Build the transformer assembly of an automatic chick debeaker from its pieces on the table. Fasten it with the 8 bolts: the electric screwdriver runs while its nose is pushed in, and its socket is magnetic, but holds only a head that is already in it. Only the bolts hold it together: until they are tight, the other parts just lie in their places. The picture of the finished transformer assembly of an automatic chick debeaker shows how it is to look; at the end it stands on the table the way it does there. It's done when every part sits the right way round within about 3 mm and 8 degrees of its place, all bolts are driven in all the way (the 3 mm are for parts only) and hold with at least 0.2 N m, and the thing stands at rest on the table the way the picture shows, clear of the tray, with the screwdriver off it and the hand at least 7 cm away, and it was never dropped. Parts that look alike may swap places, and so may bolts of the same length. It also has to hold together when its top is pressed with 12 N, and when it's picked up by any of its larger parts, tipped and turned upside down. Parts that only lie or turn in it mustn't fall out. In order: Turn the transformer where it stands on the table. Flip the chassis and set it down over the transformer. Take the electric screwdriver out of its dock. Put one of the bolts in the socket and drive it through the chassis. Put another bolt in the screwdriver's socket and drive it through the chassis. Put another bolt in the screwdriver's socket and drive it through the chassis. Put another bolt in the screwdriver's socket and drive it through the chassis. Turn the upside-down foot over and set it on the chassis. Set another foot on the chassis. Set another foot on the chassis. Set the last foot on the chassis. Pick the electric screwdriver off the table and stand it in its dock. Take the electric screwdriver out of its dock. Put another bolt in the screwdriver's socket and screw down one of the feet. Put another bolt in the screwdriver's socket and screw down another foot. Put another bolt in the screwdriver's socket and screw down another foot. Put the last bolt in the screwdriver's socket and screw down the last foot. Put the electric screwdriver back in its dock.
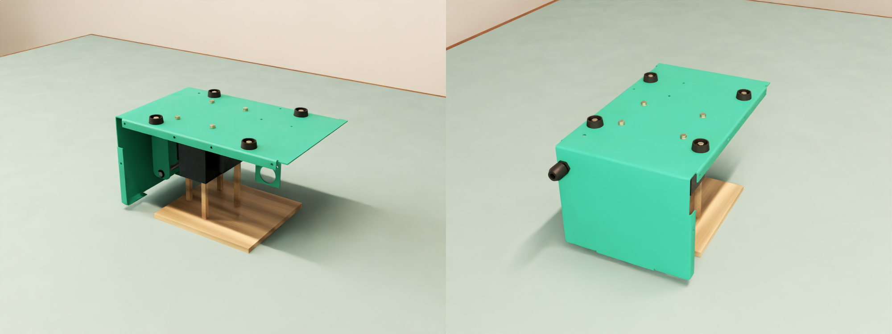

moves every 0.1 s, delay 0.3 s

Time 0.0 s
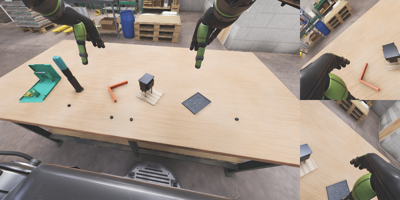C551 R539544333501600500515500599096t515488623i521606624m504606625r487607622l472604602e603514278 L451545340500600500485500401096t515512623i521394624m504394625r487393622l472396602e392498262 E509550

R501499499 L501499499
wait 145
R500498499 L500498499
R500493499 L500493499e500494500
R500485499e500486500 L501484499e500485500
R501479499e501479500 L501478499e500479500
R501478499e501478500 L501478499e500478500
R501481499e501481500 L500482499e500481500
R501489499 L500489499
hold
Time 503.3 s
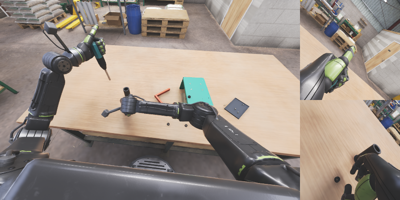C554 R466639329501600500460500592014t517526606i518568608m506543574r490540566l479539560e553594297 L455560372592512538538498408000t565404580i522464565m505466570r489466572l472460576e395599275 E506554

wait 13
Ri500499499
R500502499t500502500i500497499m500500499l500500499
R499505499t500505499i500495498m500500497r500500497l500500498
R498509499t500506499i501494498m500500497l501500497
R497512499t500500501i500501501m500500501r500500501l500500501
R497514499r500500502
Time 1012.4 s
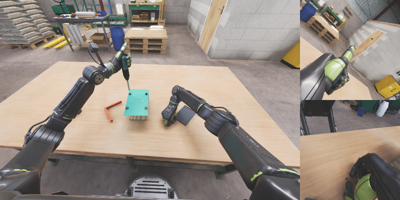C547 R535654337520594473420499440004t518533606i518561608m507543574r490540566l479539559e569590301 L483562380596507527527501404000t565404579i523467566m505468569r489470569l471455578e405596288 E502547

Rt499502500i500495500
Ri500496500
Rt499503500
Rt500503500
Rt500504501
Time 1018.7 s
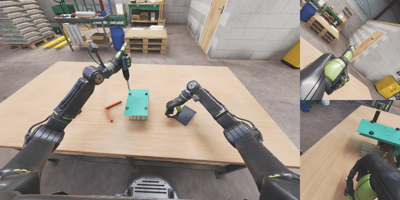C547 R534637338495591458400499508000t517538606i519551608m507544567r490542559l478541554e588596291 L483562380596507527527501404000t565404579i523467566m505468569r489470569l471455578e405596288 E502547

R500491501494517502500
R500490500495517503500
R500490500495517503500
R500491501494517504500
R500491501494516505500
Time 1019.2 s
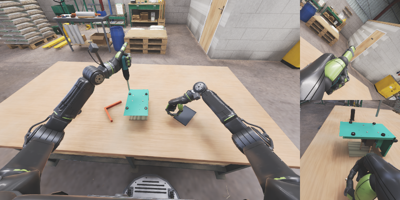C547 R533632340478585453409499541000t517538606i519551608m507544567r490542559l478541554e594598285 L483562380596507527527501404000t565404579i523467566m505468569r489470569l471455578e405596288 E502547

R500491500494515506500
R500490501493515507500
R499490501493516507500
R499490500493515507500
R500490500494515509500
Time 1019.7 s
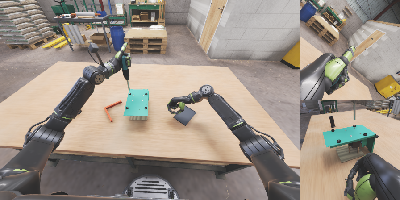C547 R532628341457578454426498567000t517538606i519551608m507544567r490542559l478541554e599600278 L483562380596507527527501404000t565404579i523467566m505468569r489470569l471455578e405596288 E502547

R500490500494514509500
R500491500494513510500 L503495497
R499491500494513512500 L507491495
R499491500494512513500 L514485492
R499491500495511513500 L521480488
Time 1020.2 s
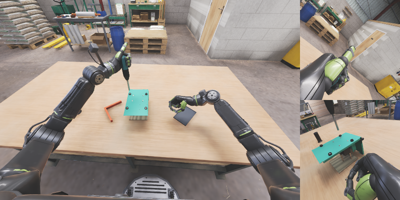C547 R531622342434563460448499585000t517538606i519551608m507544567r490542559l478541554e603604271 L483562380596507527527501404000t565404579i523467566m505468569r489470569l471455578e405596288 E502547

R498491500495511514500 L527474485
R498491500495510514500 L530470484
R498492500495509515500 L531468483e523491519
R498493501496507516500 L532468483
R498494501496505516500 L533469482
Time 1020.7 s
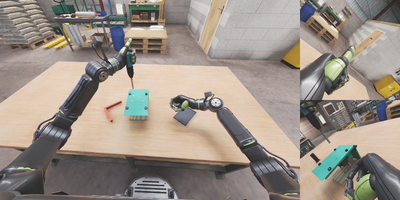C547 R530617343413541472469499595000t517538606i519551608m507544567r490542559l478541554e604609262 L492554376596507527527501404000t565404579i523467566m505468569r489470569l471455578e411596292 E502547

R498494500497504517500 L533471481500501501500
R498495500497503518500 L534475480500503501500
R498495500497503518500 L534479479500504501500e523485513
R497495500498503518500 L536483478500506501500
R497496500498503518500 L537487477500508501500e514482511
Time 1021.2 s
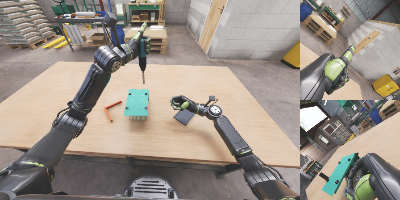C547 R528612344402511481481499598000t517538606i519551608m507544567r490542559l478541554e598616256 L509538367596507527527501404000t565404579i523467566m505468569r489470569l471455578e425591302 E502547

R497495500497503518500 L538490477500508501500e507477512
R497494500497503517500 L537490477500508501500e503471512
R497495500498502516500 L533491478500507501500e504472510
R497496500498502514500 L527492482500506501500
R497497499499501510500 L519495487500505501500e510490504
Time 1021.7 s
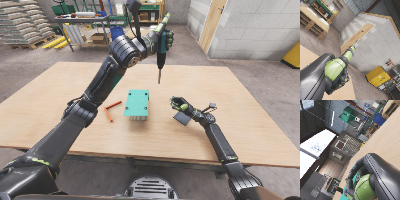C547 R528609345404477487487499599000t517538606i519551608m507544567r490542559l478541554e585624252 L530530355599507515515502401000t565404579i523467566m505468569r489470569l471455578e435583308 E502547

R498497499499501506500 L512496491499503501500
L505497495
R499498499500500501500t501502499 L501498497500501501500
hold
L498498499
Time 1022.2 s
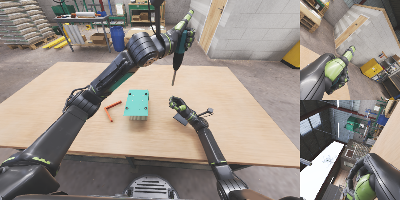C547 R527607346411456491490500600000t517538606i519551608m507544567r490542559l478541554e576628250 L544528347600507505505501400000t565404579i523467566m505468569r489470569l471455578e440575312 E502547

hold
hold
hold
hold
hold
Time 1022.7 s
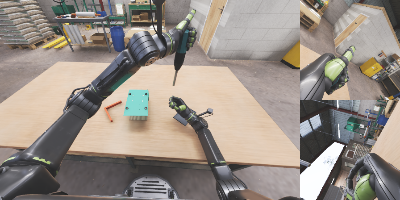C547 R527607346411455491490500600000t518538606i519551608m507544567r490542559l478541554e575628250 L544528346600507505504501400000t565404579i523467566m505468569r489470569l471455578e440574312 E502547

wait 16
L499499499
L499502498
R500499499500499499500 L499508498
R500499499500498499500 L500514498501502501500
L501520498501503501500
R499499499500499500500 L501527497500503501500e492518493
Rt500502499 L500529497500503501500
R500499499500499500500 L500527497500503501500e492517492
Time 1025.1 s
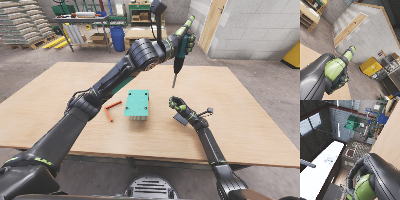C547 R527607346411455490489500599000t518538606i519551608m507544567r490542559l478541554e576628251 L545533346600508503503502400000t565404579i523467566m505468569r489470569l471455578e440577311 E502547

L500523498e493514494
L500517498
L499510498500501501500
L499504498
L499502499
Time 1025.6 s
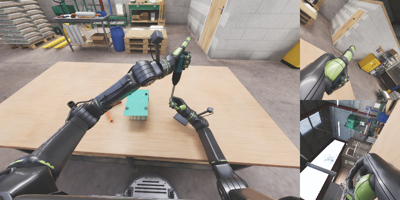C547 R527607346411455489487500599000t518538606i519551608m507544567r490542559l478541554e577627251 L546548345600508499498501400000t565404579i523467566m505468569r489470569l471455578e436587307 E502547

L499500499
hold
R498498499
hold
hold
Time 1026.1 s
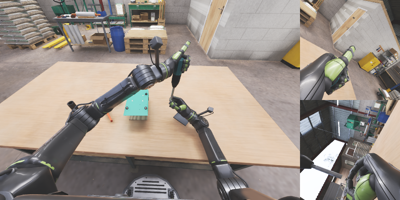C547 R527607346411455489487500599000t518538606i519551608m507544567r490542559l478541554e577627252 L546550345600508498498501400000t565404579i523467566m505468569r489470569l471455578e436589306 E502547

hold
hold
L499498498
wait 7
L499500498
L498501498
L498502498
L498503498
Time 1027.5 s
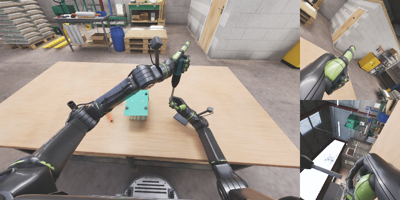C547 R527606346411455489487500599000t518538606i519551608m507544567r490542559l478541554e576627252 L546550345600508498498501400000t565404579i523467566m505468569r489470569l471455578e436589306 E502547

L499502498
L499501498
L500500499e499499500
hold
L500499499
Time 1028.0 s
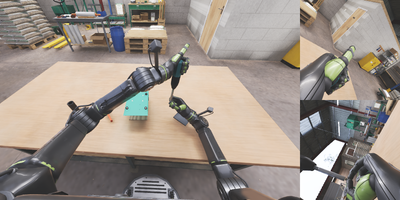C547 R527606346411455489487500599000t518538606i519551608m507544567r490542559l478541554e577628252 L545552345600508498498501400000t565404579i523467566m505468569r489470569l471455578e435591305 E502547

R500499498500500499500 L501499499
R500498498500500495500 L501499499
R500498499501500492500 L500499498
R501498500502500490500e518493503 L499500498l500501498
R501498499502500488500
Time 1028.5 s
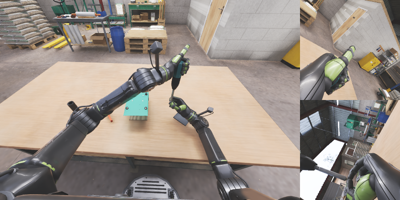C547 R527607345411457489487500599000t518538606i519551608m507544567r490542559l478541554e577627251 L546553345600508498498501400000t565404579i523467566m505468569r489470569l471455578e436591304 E502547

R501498499501500488500 L498499499
R500497499501500490500 L498499499500500500500m500496492
R500498499501500494500
hold
L498497498
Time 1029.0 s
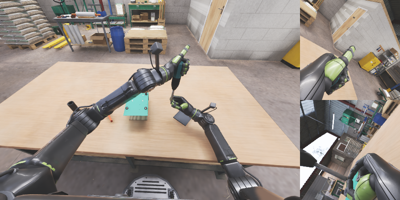C547 R528607346404475488487500599000t518538606i519551608m507544567r490542559l478541554e586624252 L546554345600508498498501400000t565404579i523467566m505468569r489470569l472455578e435592304 E502547

R499498499i501498498 L498496498e498496502
L499493499
L499491499
L499490499
Rt500503499 L499489499
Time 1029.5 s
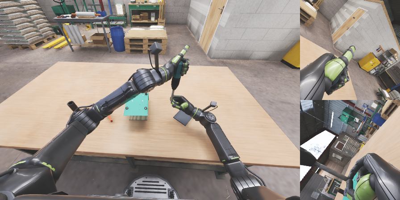C547 R528607345403479488487500599000t518538606i519551608m507544567r490542559l478541554e588623253 L545553345600508498498501400000t565404579i523467566m505469569r489470568l472455578e435592304 E502547

Ri500498499 L499489499
R499499499 L498489498
Le498494503
R499499499
L499498499
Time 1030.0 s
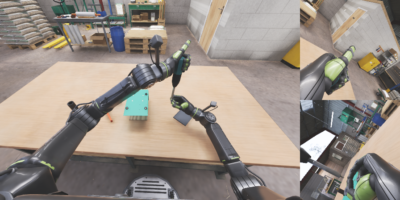C547 R528607346403479488487500599000t518539606i520550607m507544567r490542559l478541554e588623253 L546549345600508498498501400000t565404579i523467566m505469569r489470568l472455578e436589306 E502547

hold
hold
hold
hold
hold
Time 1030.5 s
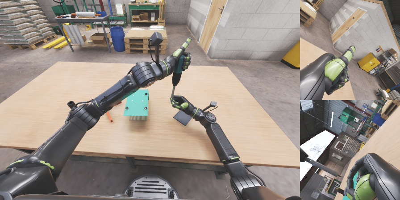C547 R528607346403479488487500599000t518539606i520550607m507544567r490542559l478541554e588623253 L546548345600508498498501400000t565404579i523467566m505469569r489470568l472455578e436588306 E502547

hold
hold
hold
hold
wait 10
L497499501501499501500
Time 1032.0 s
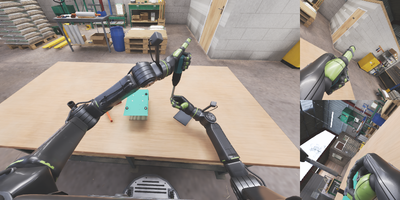C547 R528607346403479488487500599000t518539606i520550607m507544567r490542559l478541554e588623253 L546548345600508498498501400000t565404579i523467566m505469569r489470568l472455578e436588306 E502547

L493501504
L487504510500497501500
L481506516500495500500e487502497
R499499499500500499500 L475508522500494500500
R499500499501500497500 L470511528500493501500
R499501499501501494500 L468512531500492501500
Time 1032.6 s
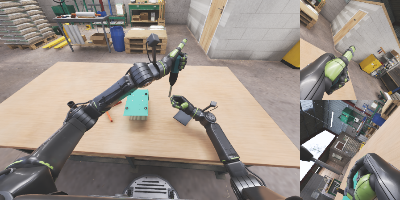C547 R528607346403479488487500599000t518539606i520550607m507544567r490542559l478541554e588623253 L542549349600508501501502400000t565404579i523467566m505469569r489470568l472455578e434589306 E502547

R500502499501501491500 L467512531500492501500
R500502499501501487500 L467512531500492501500e482501493
R500503499502501484500 L467513530500492501500
R500504498502500483500 L469512528500493500500
R500504499502500482500 L473511524500493500500
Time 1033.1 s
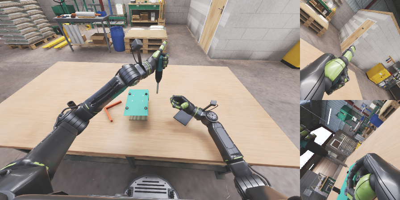C547 R528609346401490488488500599000t518539606i520550607m507544567r490542559l478541554e591622253 L526556365599508515515502401000t565404579i523467566m505469569r489470568l472455578e425591302 E502547

R500503499502501483500 L479511517500494501500e492502496
R500503499502501485500 L486510511
R500502498502501489500 L492508505500498501500
R500501499501501492500 L496507501
L499505499
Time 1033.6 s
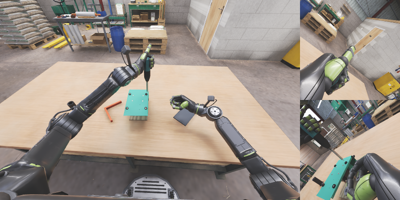C547 R528613346403521490490500599000t518539606i520550607m507544567r490542559l478541554e602613255 L511564379596508527526502404000t565404579i523467566m505469569r489470568l472455578e419593299 E502547

R499499499500500498500 L500502499
hold
L499499498
hold
hold
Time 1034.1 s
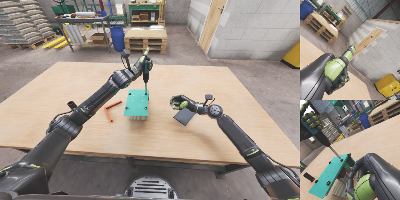C547 R528614346406531491491500600000t518539606i520550607m507544567r490542559l478541554e606610256 L510568380596508528528502404000t565404579i523467566m505469569r489470568l472455578e418595297 E502547

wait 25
L500498497
hold
hold
hold
hold
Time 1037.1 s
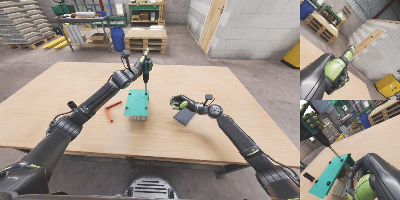C547 R528614346406532491491500600000t518539606i520550607m507544567r490542559l478541554e606610256 L510568380596508528528502404000t565404579i523467566m505469569r489470568l472455578e418595297 E502547

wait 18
L500500498
L500502498
hold
L499500499
L500500499
L500500499
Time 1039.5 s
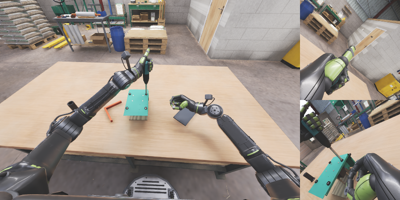C547 R528614346406532491491500600000t518539606i520550607m507544567r490542559l478541554e606610256 L510569380596508528528502404000t565404579i523467566m505469569r489470568l472455578e418596297 E502547

L499500499
hold
L499499498
hold
hold
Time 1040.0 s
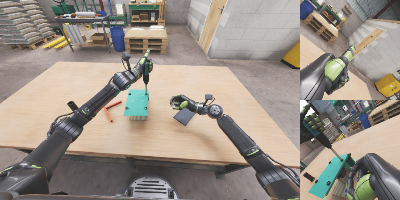C547 R528614346406532491491500600000t518539606i520550607m507544567r490542559l478541554e606610256 L510570380596508528528502404000t565404579i523467566m505469569r489470568l472455578e419596296 E502547

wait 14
L499499499
L499502499
L499505499
L499507499
L499507500
L499506500499500500500
hold
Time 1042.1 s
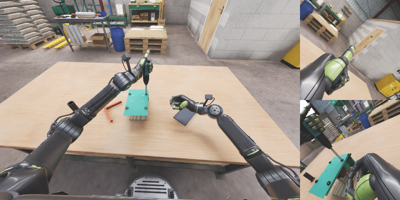C547 R528614346406532491491500600000t518539606i520550607m507544567r490542559l478541554e606610257 L510571380596508528528502404000t565404579i523467566m505469569r489470568l472455578e419597296 E502547

hold
hold
hold
hold
hold
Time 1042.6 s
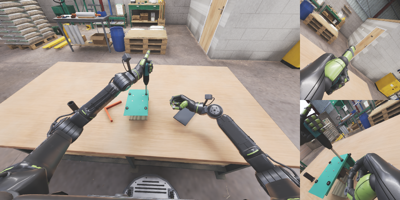C547 R528614346406532491491500600000t518539606i520550607m507544567r490542559l478541554e606610257 L511571380596509528527502404000t565404579i523467566m505469569r489470568l472455578e419597297 E502547

hold
hold
hold
Le522526489
hold
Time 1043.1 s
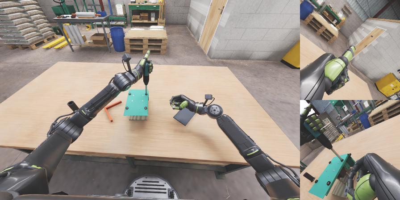C547 R528614346406531491491500600000t518539606i520550607m507544567r490542559l478541554e606610257 L510571380596509528527502404000t565404579i523467566m505469569r489470568l472455578e419597297 E502547

hold
hold
R499499499 L499505499
hold
hold
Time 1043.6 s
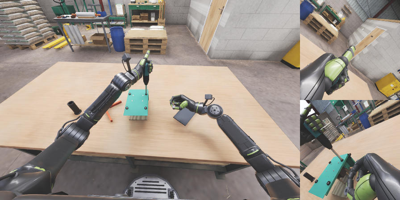C547 R528614346406531491491500600000t518539606i520550607m507544567r490542559l478541554e606610257 L510571380596509528528502404000t565404579i523467566m505469569r489470568l472455578e424603294 E502547

hold
L499505500
hold
hold
hold
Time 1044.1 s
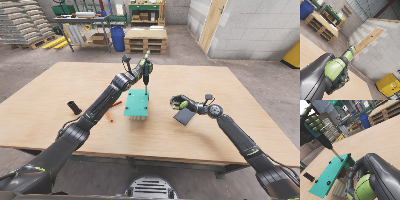C547 R528614346406531491491500600000t518539606i520550607m507544567r490542559l478541554e606610257 L510571380596509528528502404000t565404579i523467566m505469569r489470568l472455578e424603294 E502547

hold
hold
L499505499
hold
hold
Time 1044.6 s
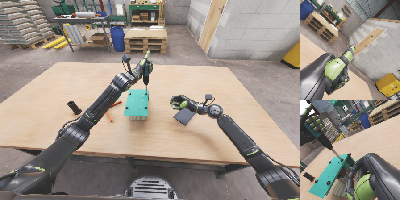C547 R528614346406532491491500600000t518539606i520550607m507544567r490542559l478541554e606610257 L510572380596509528528502404000t565404579i523467566m505469569r489470568l472455578e424603294 E502547

hold
Ll500501497
hold
hold
hold
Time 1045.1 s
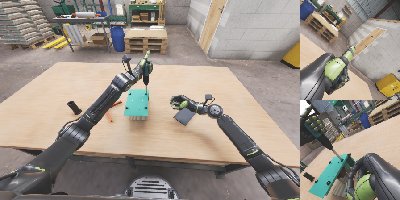C547 R528614346406532491491500600000t518539606i520550607m507544567r490542559l478541554e606610257 L510572380596508528528502404000t565404579i523467566m505469569r489470569l472455578e424603294 E502547

hold
hold
Le537529484
hold
hold
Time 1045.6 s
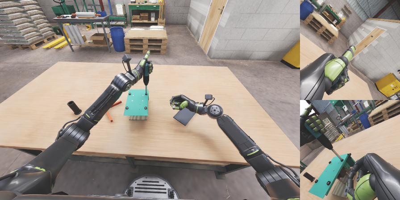C547 R528614346406532491491500600000t518539606i520550607m507544567r490542559l478541554e606610257 L510572380596509528528502404000t565404579i523467566m505469569r489470568l472455578e424603294 E502547

hold
hold
hold
hold
hold
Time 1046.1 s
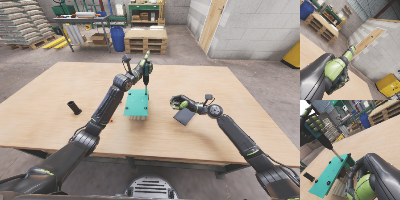C547 R528614346406532491491500600000t518539606i520550607m507544567r490542559l478541554e606610257 L510572380596508528528502404000t565404579i523467566m505469569r489470568l472455578e434610291 E502547

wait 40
R501497499
R505495498501500499500
R512491497501501497500 L499502499
R520486495500503494500 L499501499
R528480493500504492500 L499498499
